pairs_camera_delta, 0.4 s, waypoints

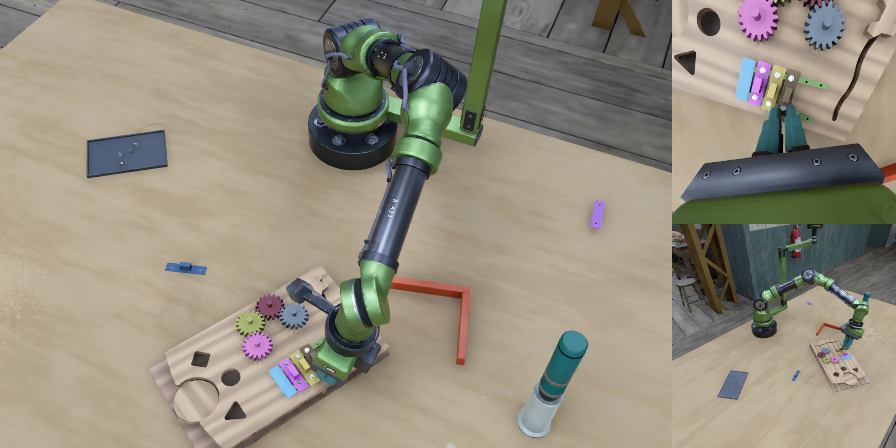R -8 210 1047, -20 54 82, 45 -69 56, 10. Camera 993, 0 -63 -78

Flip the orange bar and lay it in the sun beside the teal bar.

position x=+10 y=-15 z=-16 rotation rx=-1.0 ry=+2.0 rz=-6.5 grip=+40
